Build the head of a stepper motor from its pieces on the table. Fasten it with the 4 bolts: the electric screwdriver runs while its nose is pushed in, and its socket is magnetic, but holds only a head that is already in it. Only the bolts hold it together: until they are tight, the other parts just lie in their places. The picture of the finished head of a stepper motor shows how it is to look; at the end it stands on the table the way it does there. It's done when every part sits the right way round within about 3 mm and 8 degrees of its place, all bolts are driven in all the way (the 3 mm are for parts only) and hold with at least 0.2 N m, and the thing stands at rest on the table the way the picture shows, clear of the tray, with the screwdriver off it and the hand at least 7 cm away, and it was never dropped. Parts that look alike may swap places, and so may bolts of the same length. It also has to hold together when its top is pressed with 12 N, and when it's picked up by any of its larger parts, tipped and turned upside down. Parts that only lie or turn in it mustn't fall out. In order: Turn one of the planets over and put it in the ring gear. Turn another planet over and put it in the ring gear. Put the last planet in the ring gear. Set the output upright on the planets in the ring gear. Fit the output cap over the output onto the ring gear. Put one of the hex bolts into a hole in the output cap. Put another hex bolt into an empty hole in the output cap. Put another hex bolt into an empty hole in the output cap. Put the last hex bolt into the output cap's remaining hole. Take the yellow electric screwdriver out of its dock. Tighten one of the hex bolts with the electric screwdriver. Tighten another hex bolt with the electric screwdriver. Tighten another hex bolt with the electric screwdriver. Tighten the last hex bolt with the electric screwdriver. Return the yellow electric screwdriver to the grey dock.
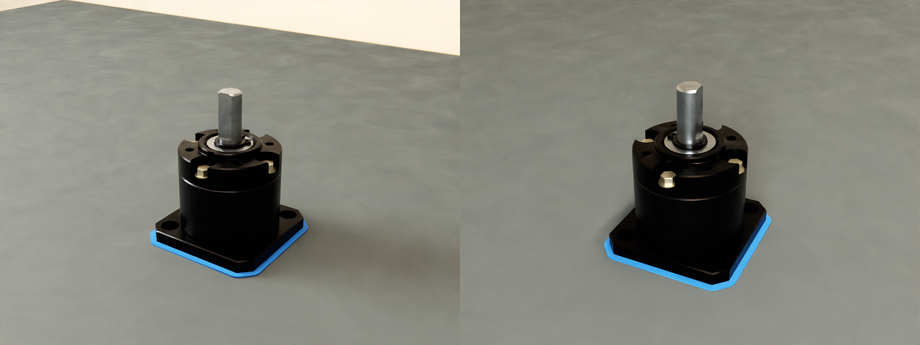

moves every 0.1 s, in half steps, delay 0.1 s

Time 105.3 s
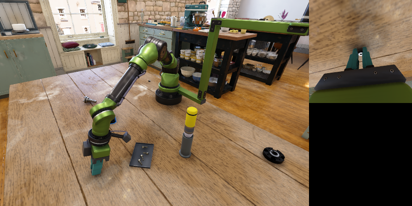C531 R448619338477596486549499413016e500529405

R501484512506510488500
R505484521511516477500
R508490529514524465500
R511498532517532455500
R511500536515536449500
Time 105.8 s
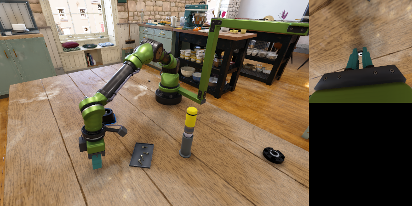C531 R449615343493600496538499407016e495532405

R514500537513538446500
R515498534509538444500
R515494531505536442500
R513494532499538441500
R512496531498538442500
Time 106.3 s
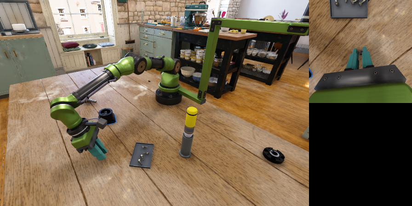C531 R453615352543590500503499400016e478546409

R510494527495536445500
R508494524490536448500
R505498521487530455500
R502502516489524464500
R503508510494516477500
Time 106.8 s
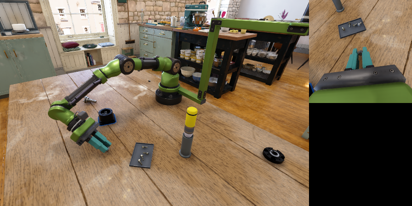C531 R455614359578557474469499405016e466550420

R502512506496508491500
R501512504498502497500
R500510503
R500506500
hold
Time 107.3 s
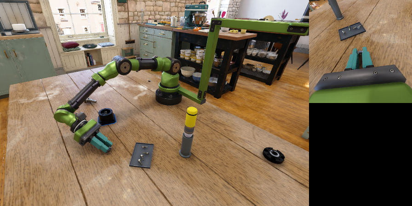C531 R455616361581547466461499408016e463552422

hold
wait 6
R500500500500500500515
R500500500500500500514
hold
hold
